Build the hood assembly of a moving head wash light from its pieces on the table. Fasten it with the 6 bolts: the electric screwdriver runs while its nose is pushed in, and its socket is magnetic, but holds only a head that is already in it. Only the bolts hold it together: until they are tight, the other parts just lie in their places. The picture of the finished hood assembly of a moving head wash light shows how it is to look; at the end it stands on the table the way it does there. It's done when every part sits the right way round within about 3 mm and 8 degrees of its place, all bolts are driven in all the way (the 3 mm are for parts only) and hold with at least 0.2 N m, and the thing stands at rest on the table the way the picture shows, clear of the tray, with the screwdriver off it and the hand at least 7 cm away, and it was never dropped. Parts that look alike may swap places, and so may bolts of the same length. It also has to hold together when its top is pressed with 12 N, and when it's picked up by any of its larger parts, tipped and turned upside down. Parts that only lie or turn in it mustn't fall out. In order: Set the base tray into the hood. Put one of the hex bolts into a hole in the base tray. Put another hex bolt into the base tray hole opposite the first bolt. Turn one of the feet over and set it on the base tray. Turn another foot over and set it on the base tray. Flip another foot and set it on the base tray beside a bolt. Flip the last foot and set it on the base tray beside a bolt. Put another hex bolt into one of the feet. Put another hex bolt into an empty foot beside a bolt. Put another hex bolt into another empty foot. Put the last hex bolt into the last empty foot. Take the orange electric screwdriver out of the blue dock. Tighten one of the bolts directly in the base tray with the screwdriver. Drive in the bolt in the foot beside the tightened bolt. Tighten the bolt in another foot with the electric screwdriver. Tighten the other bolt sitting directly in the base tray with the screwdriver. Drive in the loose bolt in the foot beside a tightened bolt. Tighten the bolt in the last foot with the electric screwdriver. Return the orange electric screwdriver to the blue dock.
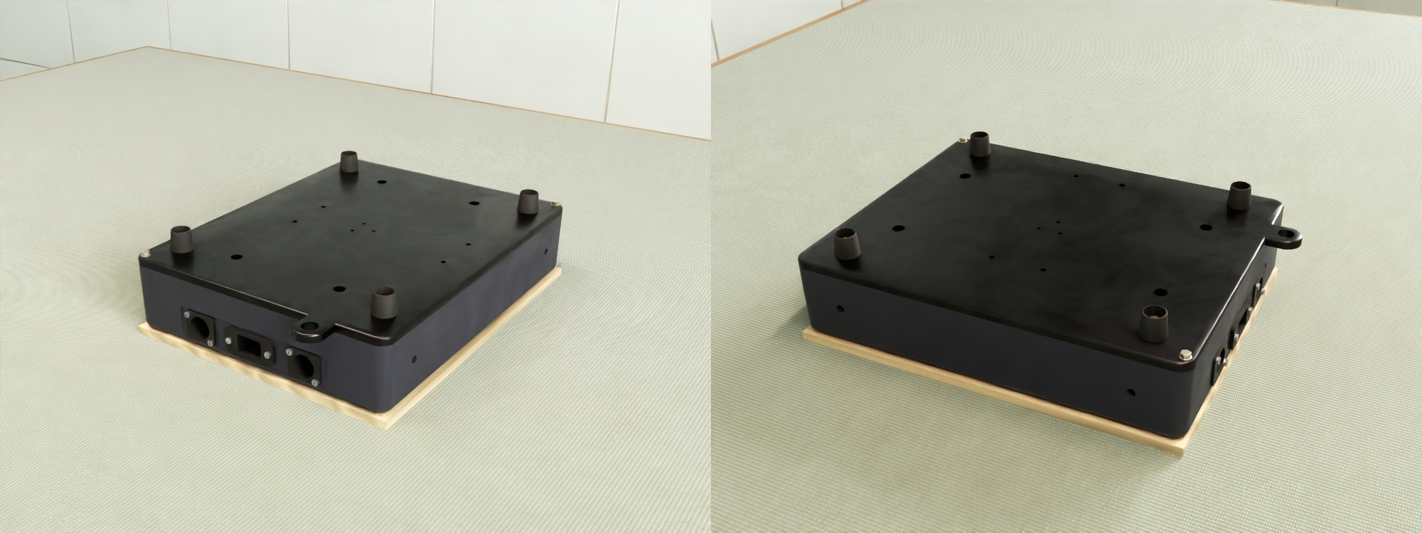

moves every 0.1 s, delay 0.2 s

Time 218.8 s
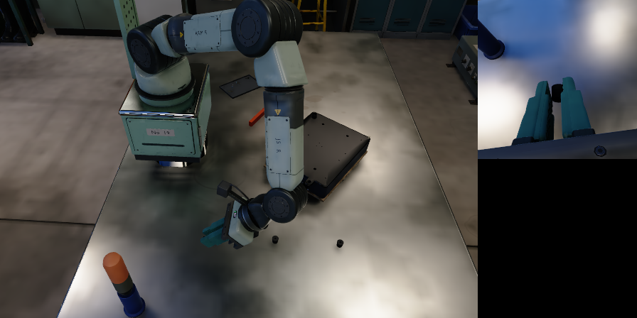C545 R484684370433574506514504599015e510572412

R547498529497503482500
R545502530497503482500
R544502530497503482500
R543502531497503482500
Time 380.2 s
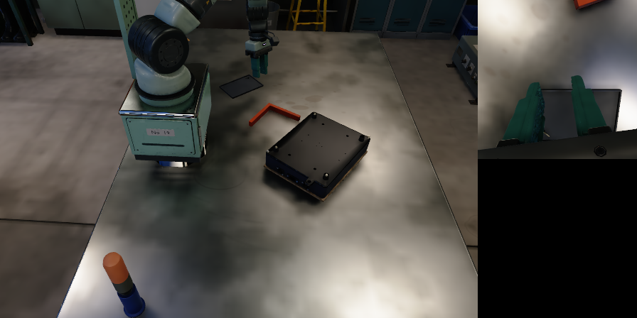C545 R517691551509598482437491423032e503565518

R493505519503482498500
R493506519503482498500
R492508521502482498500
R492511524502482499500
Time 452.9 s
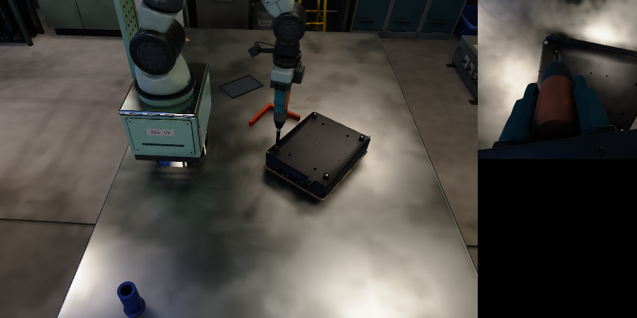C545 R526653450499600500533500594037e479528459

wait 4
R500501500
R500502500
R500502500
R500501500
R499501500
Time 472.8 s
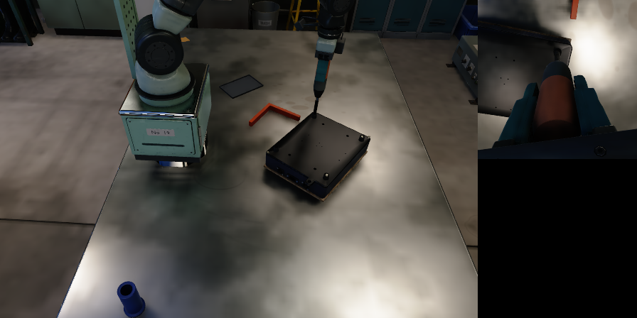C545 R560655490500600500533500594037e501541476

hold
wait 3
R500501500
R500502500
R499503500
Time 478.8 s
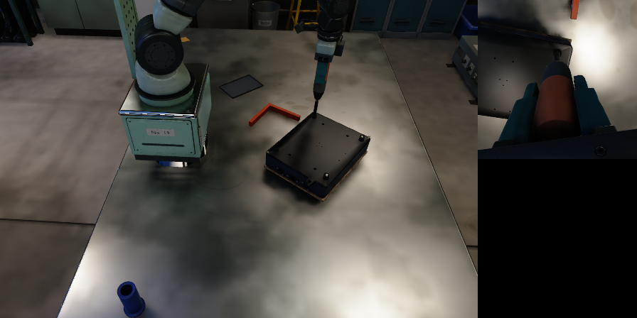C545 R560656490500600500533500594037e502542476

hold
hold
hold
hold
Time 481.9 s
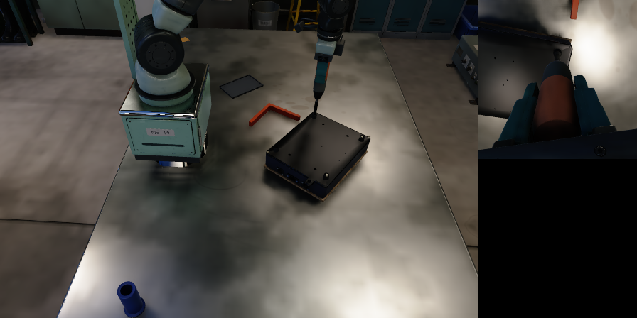C545 R560656490500600500533500594037e501541478

R528481482
R535486477
R538490475
R538493475
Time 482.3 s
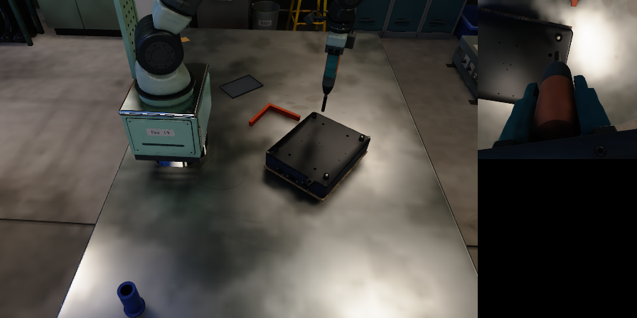C545 R569647483499600500533500594037e504543474

R538496475
R536499476
R532501478
R527501482
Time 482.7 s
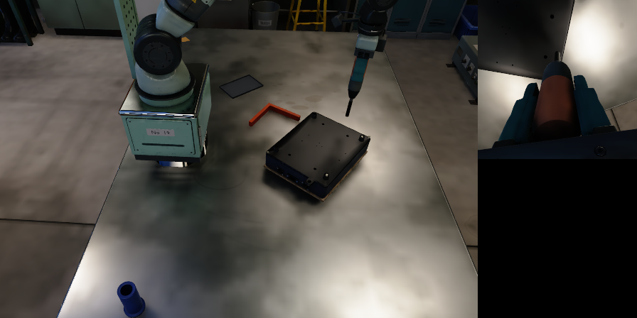C545 R584645474499600500533500594037e512549470

R522501486
R517501488
R510501494
hold
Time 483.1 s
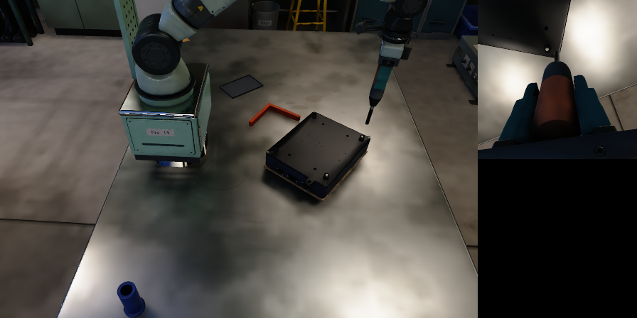C545 R597646465499600500533500594037e521560466

hold
R500498500
hold
hold
hold
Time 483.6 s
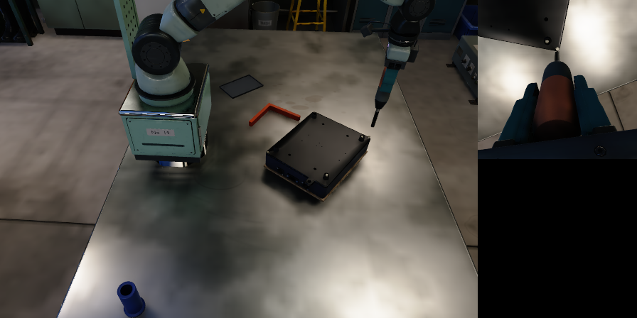C545 R599646464500600500533500594037e522561466

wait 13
R500500499
R500503499
R500507499
R501510499501500500500
R501511499
R500511500
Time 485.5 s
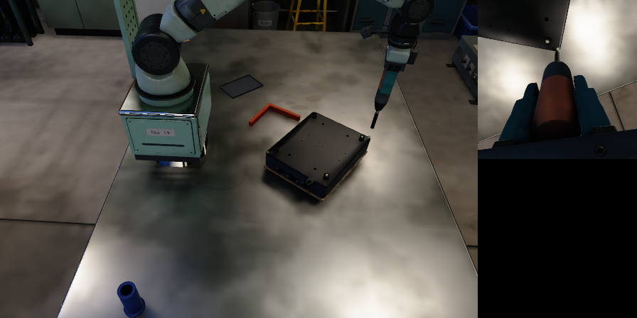C545 R599648463500600500533500594037e522561465

R500510501
R500507500
R500504500
R500501500
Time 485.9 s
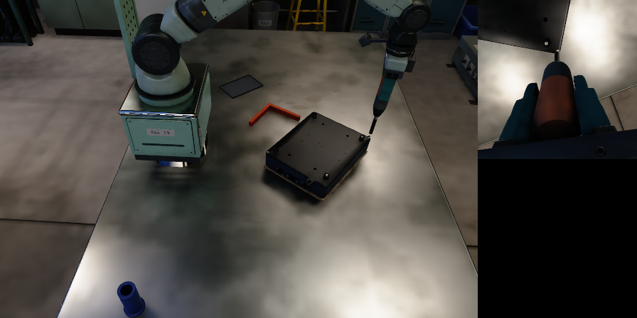C545 R599653463500600501533499594037e524563465

hold
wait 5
R500500500
R500501500
R499502500
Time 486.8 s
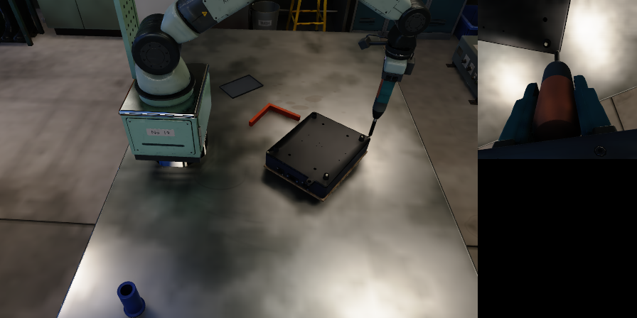C545 R599655463500600501533499594037e524564465

R500502500
R500501500
R500501500
hold
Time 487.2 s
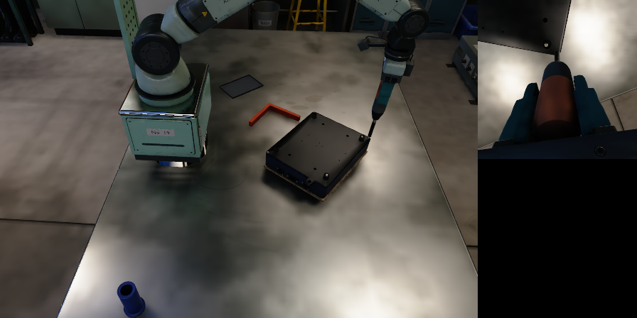C545 R599656463500600501533499594037e524564465

R500502501
hold
R499503501
R499503500
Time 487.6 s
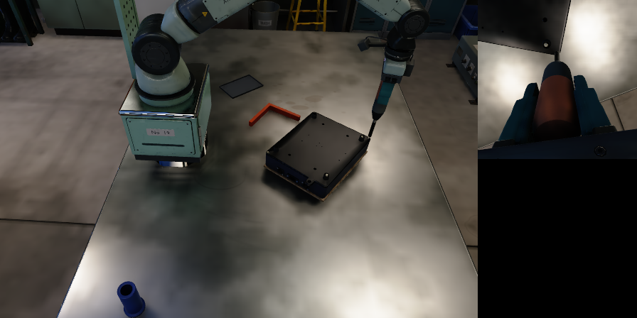C545 R599656463500600501533500594037e524564465

R500503500
R500503500
hold
hold
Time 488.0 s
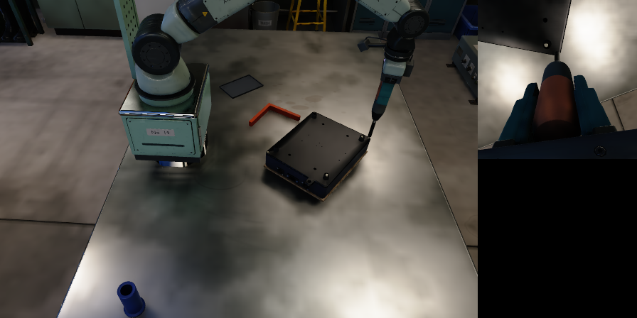C545 R599656463499600501533500594037e525564465

hold
hold
R500500500
R500499500
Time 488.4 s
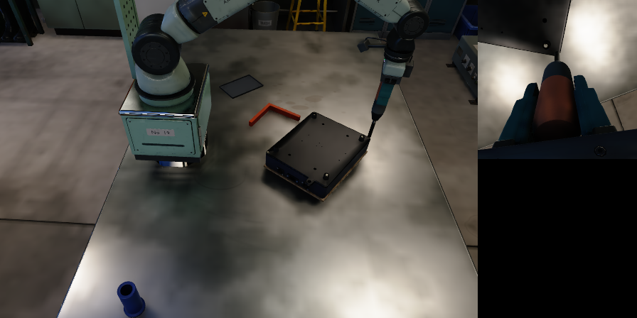C545 R599657463500600501533499594037e525565465

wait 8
R500501500
R500502500
R500503500
R500504500
R500504500
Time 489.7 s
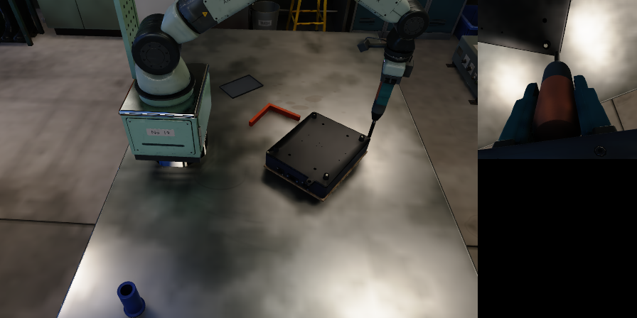C545 R599657463500600501533499594037e525565465

hold
hold
R499503500
hold
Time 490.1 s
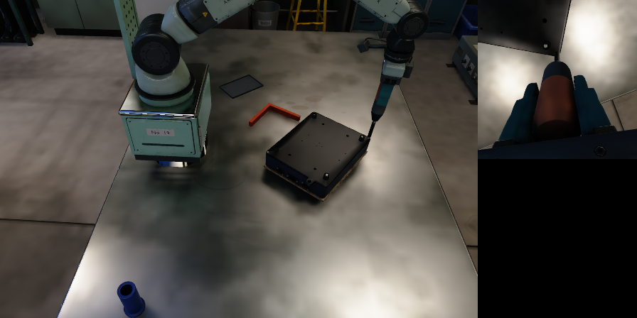C545 R599657463499600501533499594037e525565465

R500503500
hold
hold
hold
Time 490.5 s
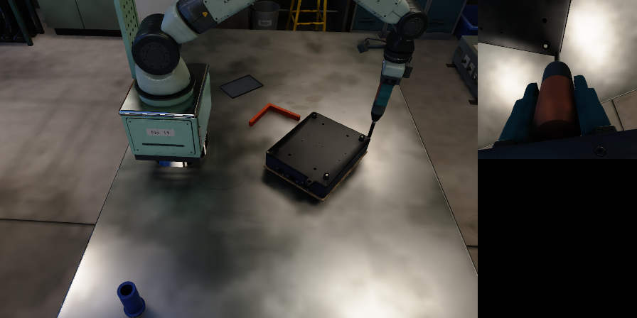C545 R599657463500600501533499594037e525565465

R500503500
hold
hold
R499503500
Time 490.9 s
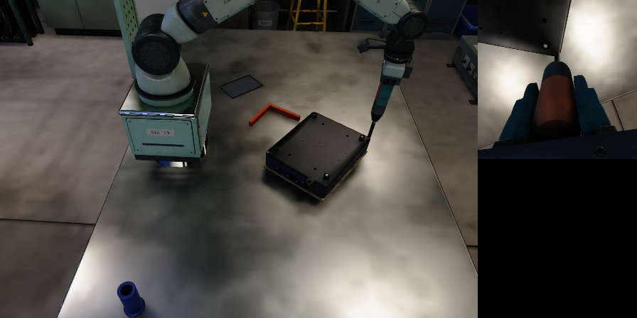C545 R599657463499600501533499594037e525565465

hold
R500503500
hold
hold
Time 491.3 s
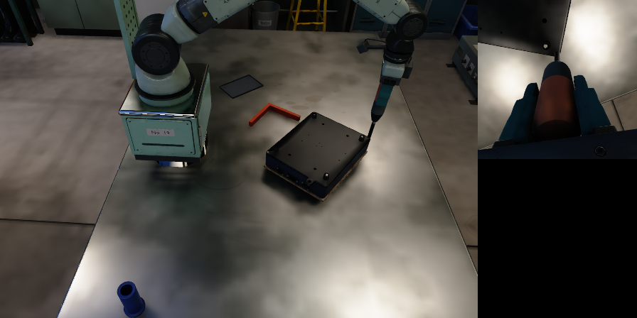C545 R599658463500600501533499594037e525565465

hold
R500503500
hold
hold
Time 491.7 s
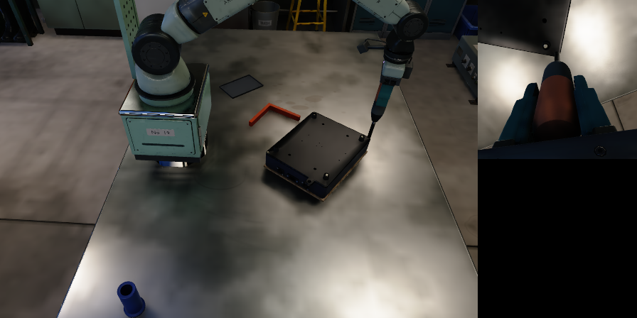C545 R599658463500600501533499594037e525565465

R499503500
hold
R500503500
hold
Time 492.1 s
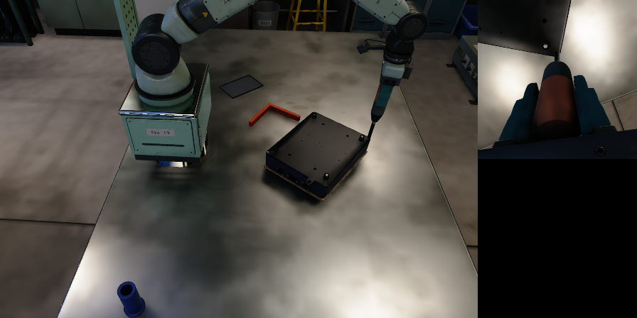C545 R599658463500600501533499594037e525565465

hold
hold
hold
R500503500
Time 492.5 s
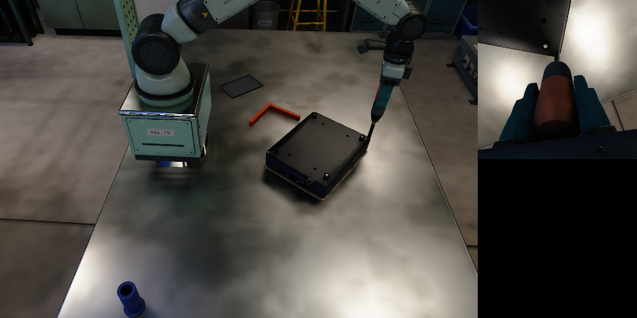C545 R599658463500600501533499594037e525565465

hold
hold
R499503500
hold
